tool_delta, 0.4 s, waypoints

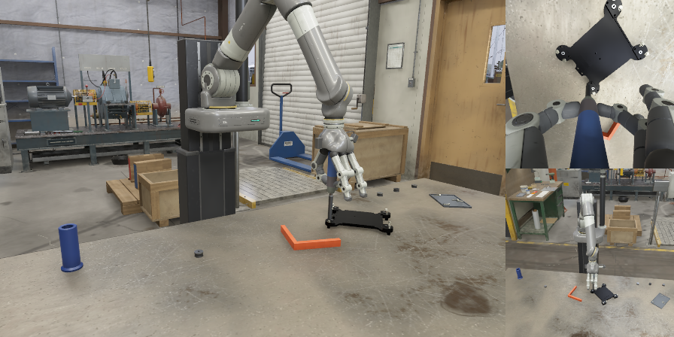R 243 298 1081, 3 100 -1, 52 -2 -85, 22, tips 0 -26 156, 30 95 177, 0 20 159, -30 95 176. Base. Camera 426, 0 22 98, 100 0 0

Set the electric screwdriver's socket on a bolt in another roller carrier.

R505500510502495500486t500515493i500500500m500475485r500500500 B500500500
